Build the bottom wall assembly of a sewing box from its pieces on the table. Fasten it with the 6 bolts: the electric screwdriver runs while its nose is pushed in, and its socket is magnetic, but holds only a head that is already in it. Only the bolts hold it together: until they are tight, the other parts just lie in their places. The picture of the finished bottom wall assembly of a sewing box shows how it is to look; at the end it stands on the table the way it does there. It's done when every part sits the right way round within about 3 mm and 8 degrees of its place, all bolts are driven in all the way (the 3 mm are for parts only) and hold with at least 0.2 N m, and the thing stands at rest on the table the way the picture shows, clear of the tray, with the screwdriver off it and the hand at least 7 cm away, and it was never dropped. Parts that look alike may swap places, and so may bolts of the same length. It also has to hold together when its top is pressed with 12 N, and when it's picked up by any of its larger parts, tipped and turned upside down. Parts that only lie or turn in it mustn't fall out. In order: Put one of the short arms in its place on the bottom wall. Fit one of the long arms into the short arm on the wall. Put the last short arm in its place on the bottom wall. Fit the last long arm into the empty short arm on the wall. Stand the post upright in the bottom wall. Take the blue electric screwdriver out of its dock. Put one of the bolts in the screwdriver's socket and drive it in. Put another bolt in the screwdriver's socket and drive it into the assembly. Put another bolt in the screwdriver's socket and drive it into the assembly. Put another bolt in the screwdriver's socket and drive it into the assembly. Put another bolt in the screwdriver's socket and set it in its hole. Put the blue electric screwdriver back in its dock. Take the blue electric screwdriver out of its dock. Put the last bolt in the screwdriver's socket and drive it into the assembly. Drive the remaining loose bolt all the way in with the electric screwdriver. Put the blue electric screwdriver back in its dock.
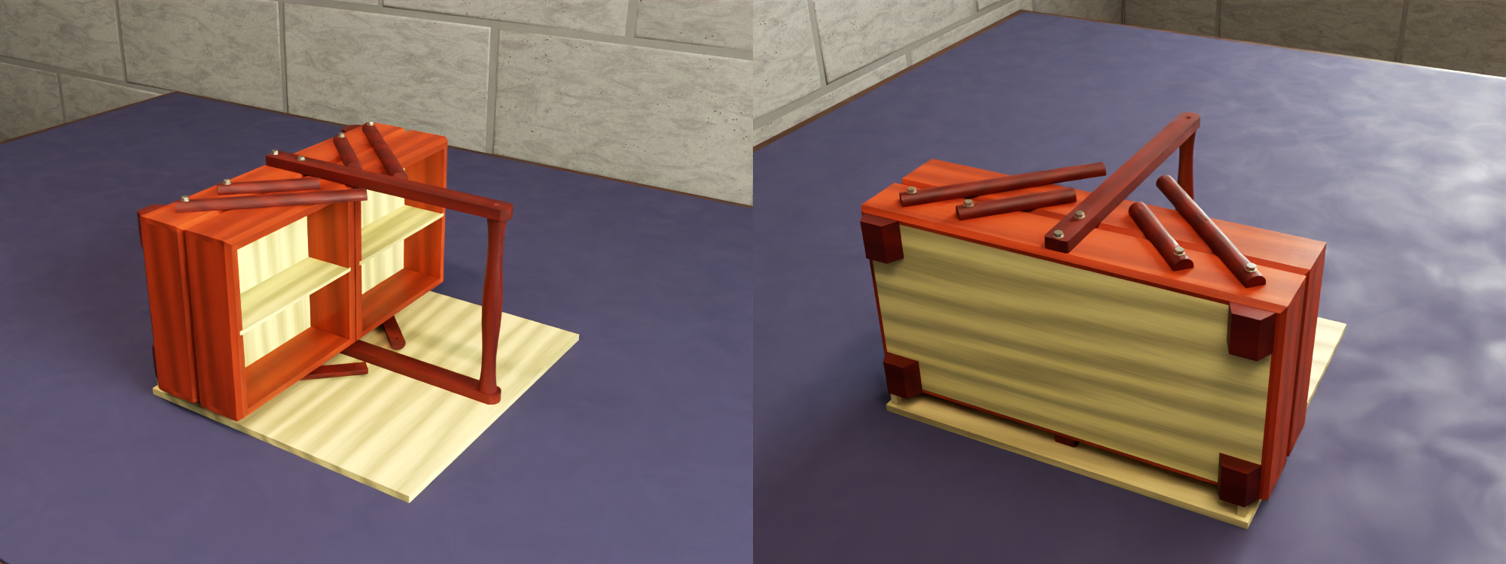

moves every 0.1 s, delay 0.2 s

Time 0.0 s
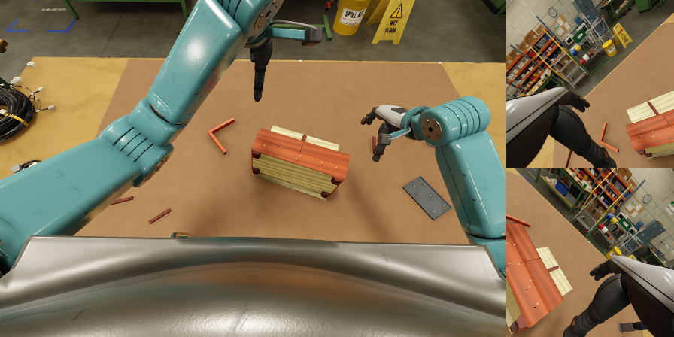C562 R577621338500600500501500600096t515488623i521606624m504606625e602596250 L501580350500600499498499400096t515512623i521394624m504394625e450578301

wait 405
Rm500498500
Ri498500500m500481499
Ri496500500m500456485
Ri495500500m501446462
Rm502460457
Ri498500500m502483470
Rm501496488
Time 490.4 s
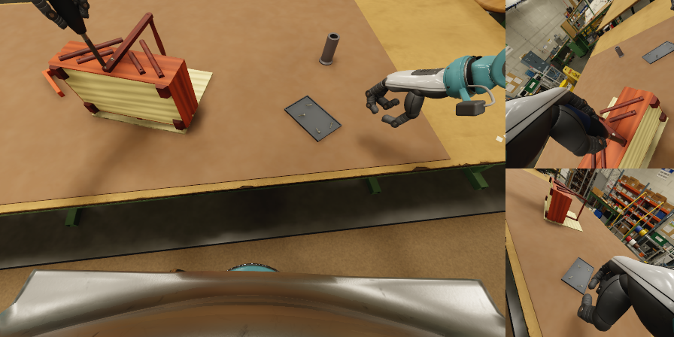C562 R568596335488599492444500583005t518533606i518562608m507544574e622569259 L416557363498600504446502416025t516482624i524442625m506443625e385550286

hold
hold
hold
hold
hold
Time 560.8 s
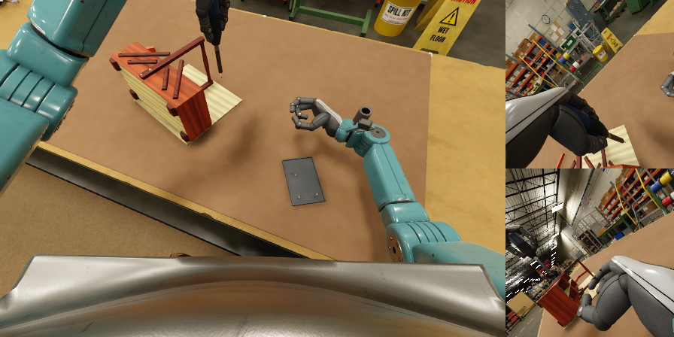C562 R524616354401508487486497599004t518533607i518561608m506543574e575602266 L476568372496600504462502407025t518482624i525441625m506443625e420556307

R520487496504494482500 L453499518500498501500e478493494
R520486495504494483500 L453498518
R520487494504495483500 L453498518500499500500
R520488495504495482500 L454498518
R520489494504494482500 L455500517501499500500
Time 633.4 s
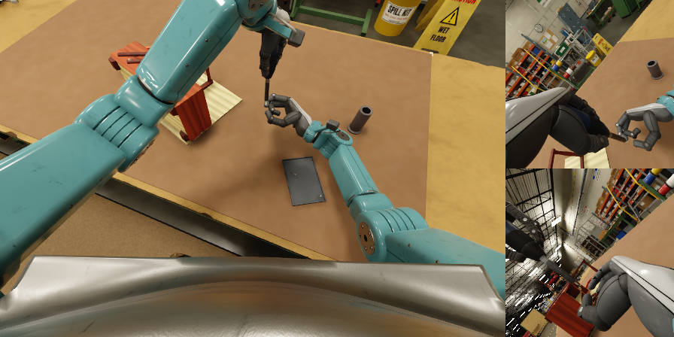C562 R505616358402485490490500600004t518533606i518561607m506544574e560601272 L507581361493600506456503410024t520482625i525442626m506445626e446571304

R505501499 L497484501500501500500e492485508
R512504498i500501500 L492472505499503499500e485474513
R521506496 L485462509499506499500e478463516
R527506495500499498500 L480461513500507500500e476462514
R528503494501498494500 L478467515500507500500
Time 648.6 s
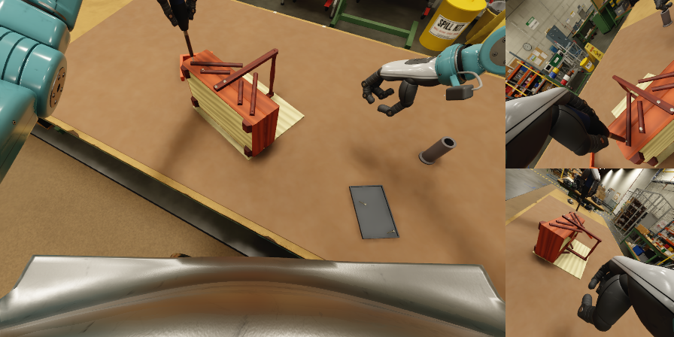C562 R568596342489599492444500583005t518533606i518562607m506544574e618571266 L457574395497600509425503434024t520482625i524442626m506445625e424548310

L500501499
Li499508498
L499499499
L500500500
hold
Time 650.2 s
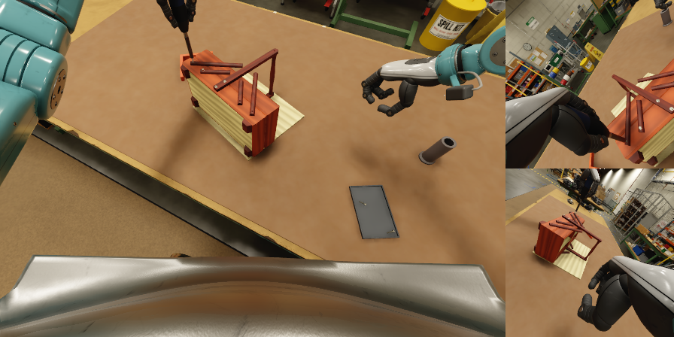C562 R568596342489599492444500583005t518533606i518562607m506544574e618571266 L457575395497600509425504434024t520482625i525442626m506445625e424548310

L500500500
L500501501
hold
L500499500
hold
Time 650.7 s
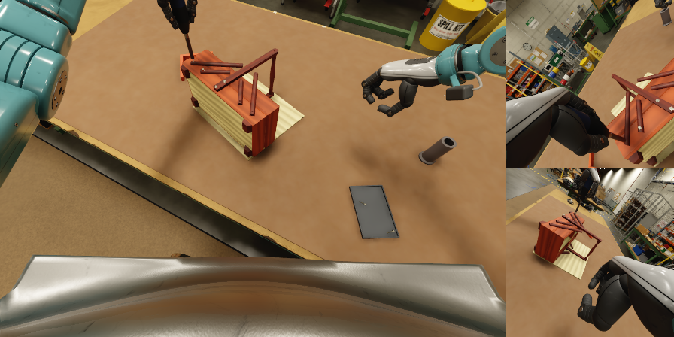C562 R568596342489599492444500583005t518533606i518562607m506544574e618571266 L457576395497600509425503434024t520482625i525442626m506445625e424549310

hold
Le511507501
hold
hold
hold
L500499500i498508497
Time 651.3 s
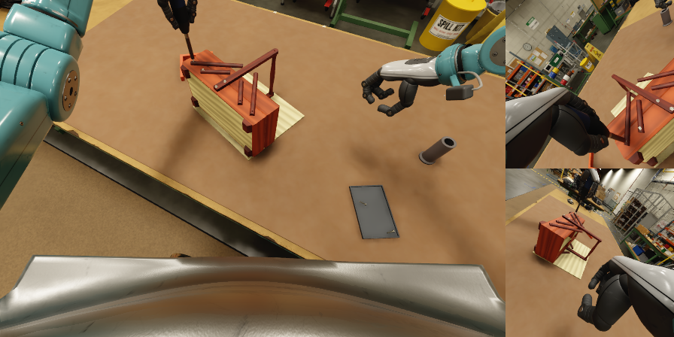C562 R568596342489599492444500583005t518533606i518562607m506544574e618571266 L457576395497600509425504434024t520482625i525442626m506445625e427550310

L500501500
L500502500
L500502500
hold
hold
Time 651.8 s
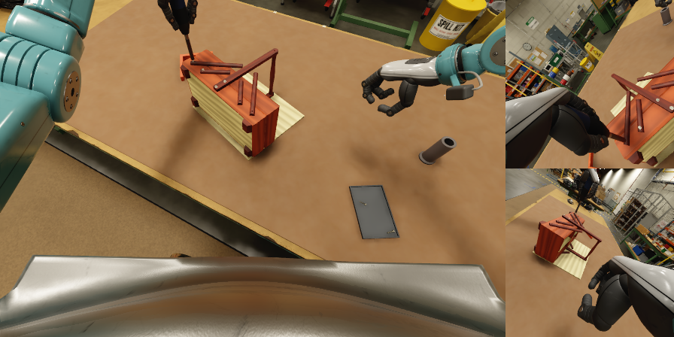C562 R568596342489599492444500583005t518533606i518562607m506544574e618571266 L457577395497600509425504434024t520482625i525442626m506445625e427551310

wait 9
Lt498481496m500511494
hold
hold
hold
hold
Lt499481496
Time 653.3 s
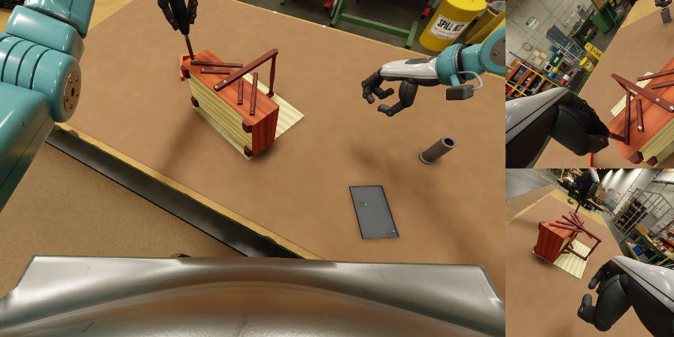C562 R568596342489599492444500583005t518533606i518562607m506544574e618571266 L457577395497600509425504434024t520482625i525442626m507445626e427551310

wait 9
L500500500
L500499500t500481496
hold
L500499499m498512493
hold
L501498500
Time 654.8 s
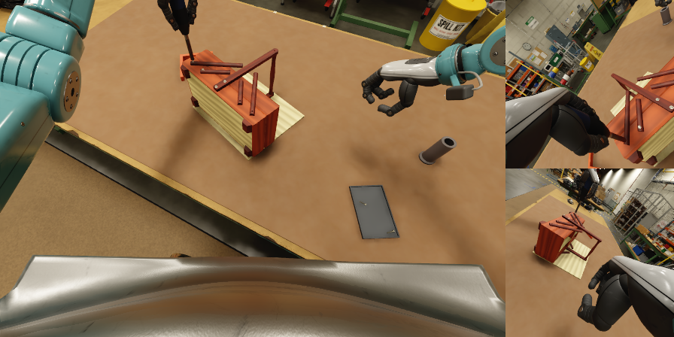C562 R568596342489599492444500583005t518533606i518562607m506544574e618571266 L457577395497600509425503434024t521482625i525442626m507445626e427551310

hold
L501499501
L500500501
L499500500
L499500499
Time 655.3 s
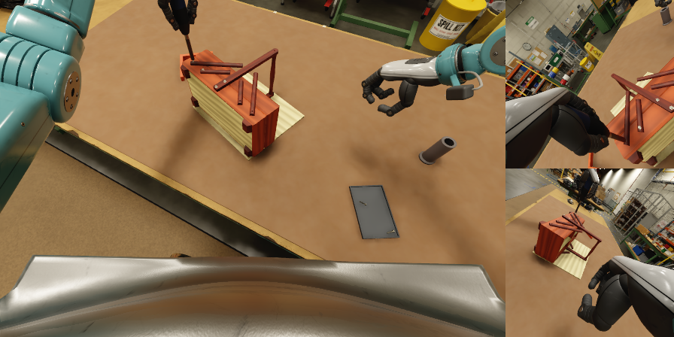C562 R568596342489599492444500583005t518533606i518562607m506544574e618571266 L457577395497600509425503434024t521482624i525442626m506445625e427551310

L500500499
L501501499
L501501500
hold
L500500501
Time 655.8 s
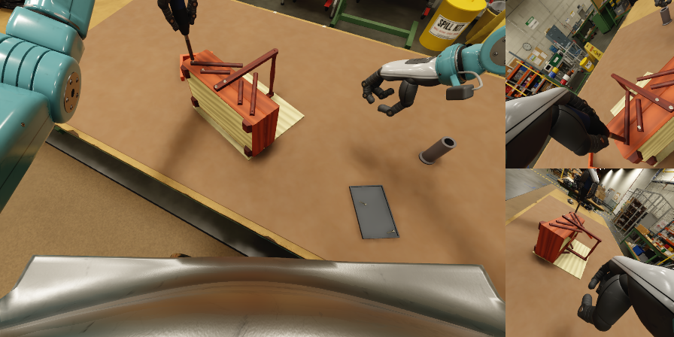C562 R568596342489599492444500583005t518533606i518562607m506544574e618571266 L457577395497600509425503434024t520482624i525442626m506445625e427551310

hold
L500500500
hold
hold
hold
Le508504500
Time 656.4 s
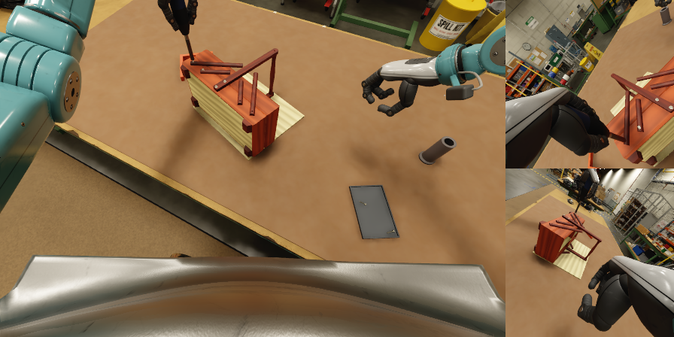C562 R568596342489599492444500583005t518533606i518562607m506544574e618571266 L457577395497600509425503434024t521482624i525442626m506445625e427551310

hold
Lt499481496
hold
L500501500t499474494i497510496m499514492
L500504500t500470492i497513496m499516491
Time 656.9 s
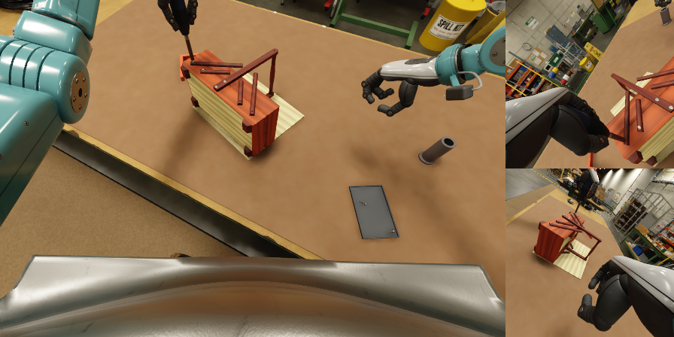C562 R568596342489599492444500583005t518533606i518562607m506544574e618571266 L457577395497600509425503434024t521482624i525442626m506445625e429552310

L500507500t500469491i497513495
L500509501
L500510501m503513492
L500511501m504512493
L500513501i497514495
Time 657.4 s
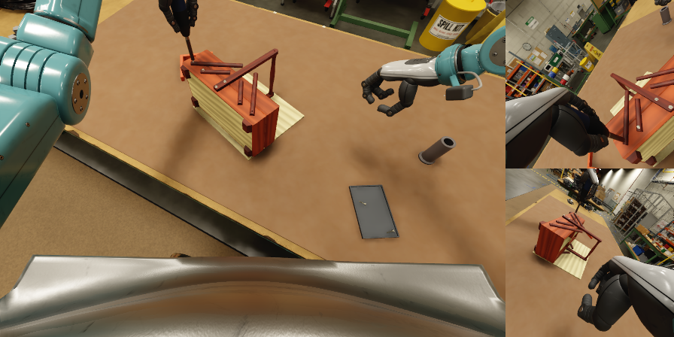C562 R568596342489599492444500583005t518533606i518562607m506544574e618571266 L457578395497600509425503434022t520482624i525442626m501448624e429552311

L499514501t499469491
L500515500t498469492i496516494m499513493
L500516499
L500517499
Lm501512493
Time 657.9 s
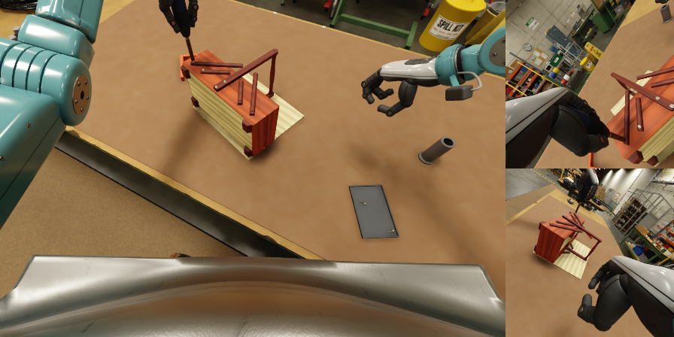C562 R568596342489599492444500583005t518533606i518562607m506544574e618571267 L457578396496599510425504434022t520482624i526443626m504447625e429553311

L499517501
hold
L499517500498501499500
L499518500
hold
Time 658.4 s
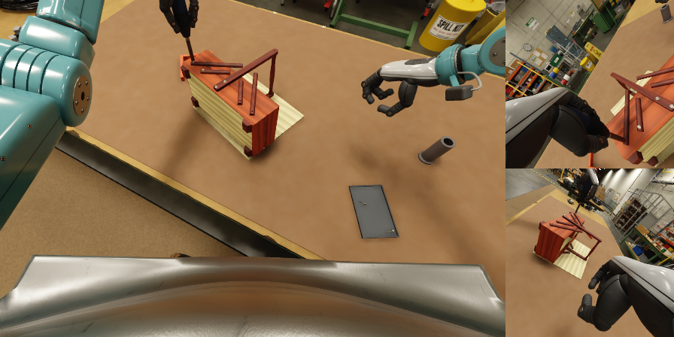C562 R568596342489599492444500583005t518533606i518562607m506544574e618571267 L457579396497599510424504435023t519483624i526443626m507446625e429553311

hold
hold
hold
hold
hold
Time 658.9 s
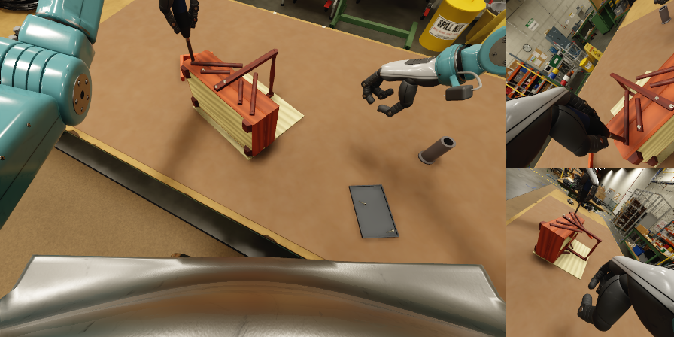C562 R568596342489599492444500583005t518533606i518562607m506544574e618571267 L457579396497599510424504435023t519483624i526443626m507446625e429553311

L499518500
hold
hold
hold
hold
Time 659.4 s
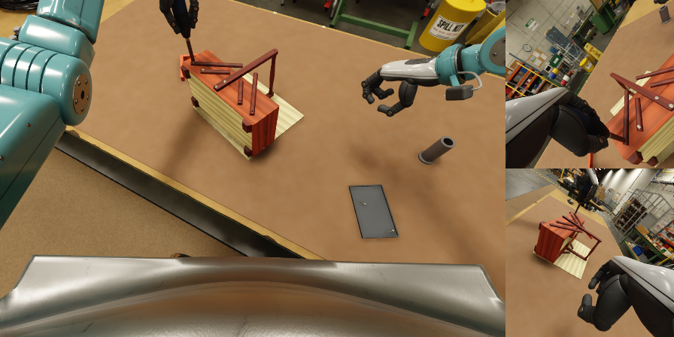C562 R568596342489599492444500583005t518533606i518562607m506544574e618571267 L457579396497599510424504435023t519483624i526443626m507446625e429553311

L499518499
L499518499499501500500
hold
L499518500
L499518500498500499500
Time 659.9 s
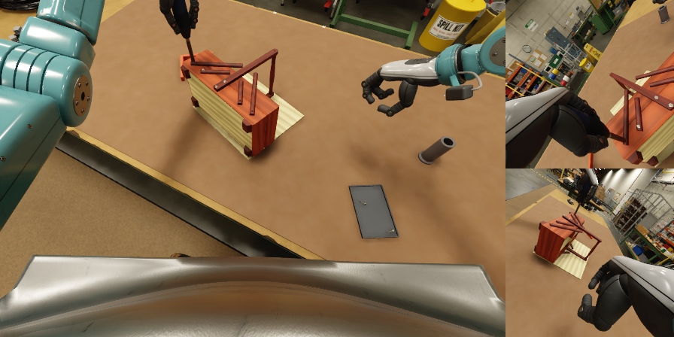C562 R568596342489599492444500583005t518533606i518562607m506544574e618571267 L457579396496599511424504436023t519483624i526443626m507446625e429553311

hold
hold
hold
L499518500
hold
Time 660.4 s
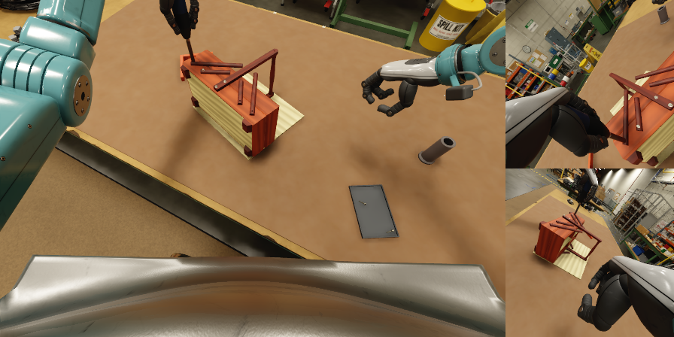C562 R568596342489599492444500583005t518533606i518562607m506544574e618571267 L457579396497599510424504436023t519483624i526443626m507446625e429553311

hold
hold
hold
L499518500
L499518500498501499500
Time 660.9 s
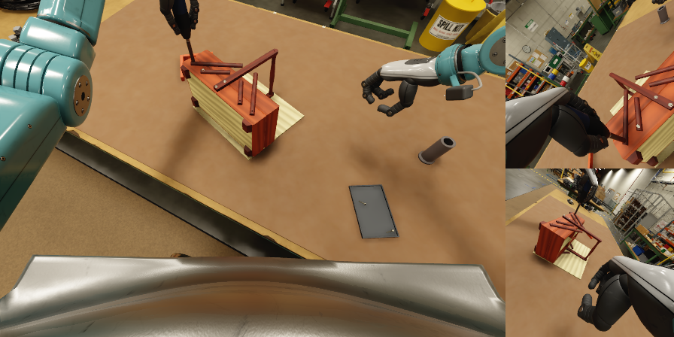C562 R568596342489599492444500583005t518533606i518562607m506544574e618571267 L457580396497599510424504436023t519483624i526443626m507446625e429553311

hold
hold
hold
L499518500
hold
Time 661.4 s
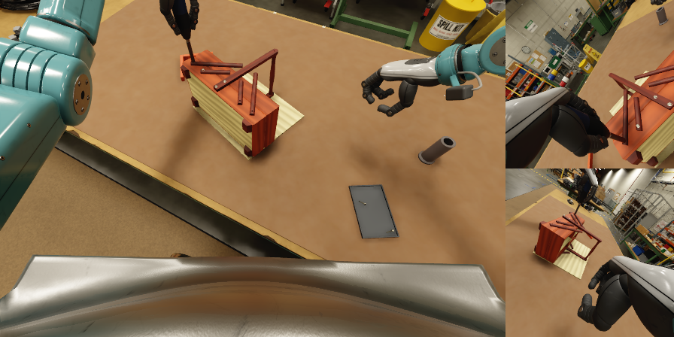C562 R568596342489599492444500583005t518533606i518562607m506544574e618571267 L457580396497599510423504436023t519483624i526443626m507446625e429553311

L500501502500500500500
hold
hold
hold
hold
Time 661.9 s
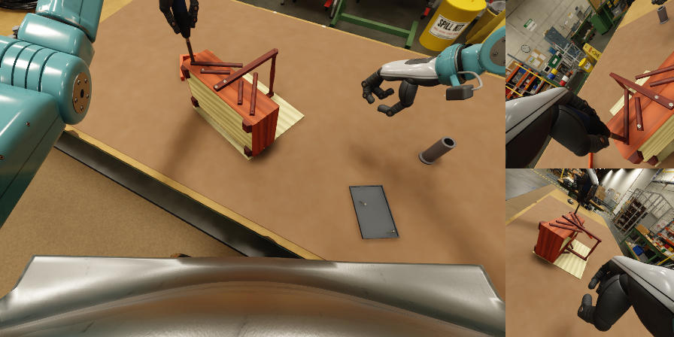C562 R568596342489599492444500583005t518533606i518562607m506544574e618571266 L457579396496599510423503436023t521483624i526443626m507446625e429552310

hold
hold
Lt494468491
hold
L500503501t495471492i496514494m498511493
